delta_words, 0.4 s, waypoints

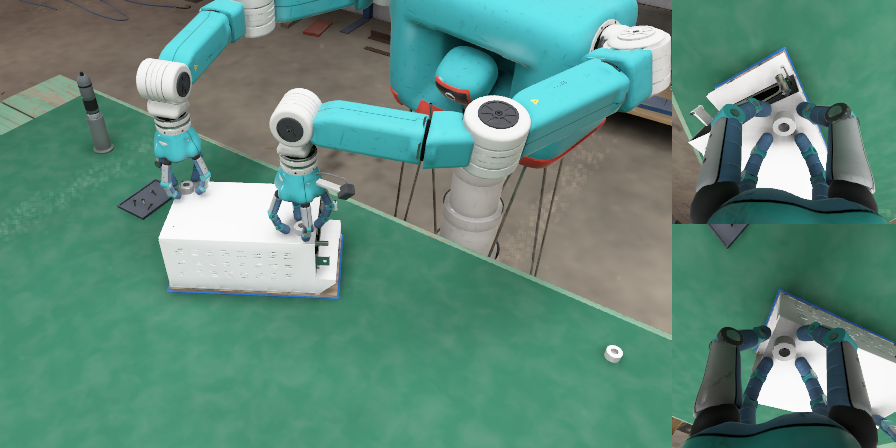R -281 702 914, 0 100 0, 91 -1 -42, 42, tips 0 -28 124, 27 0 123, 0 28 123, -27 0 123. L -59 700 798, 0 100 0, 27 0 -96, 42, tips 0 27 123, 27 0 123, 0 -28 124, -27 0 123. Base. Camera 848, 0 66 75, 100 0 0

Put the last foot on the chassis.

R tipaway 0 open 1t500500500i500500500m500500500r500500500 L right 38 up 23 near 11 ccw 1 open 8t500504500i504500500m500496499r496500500 B500500500
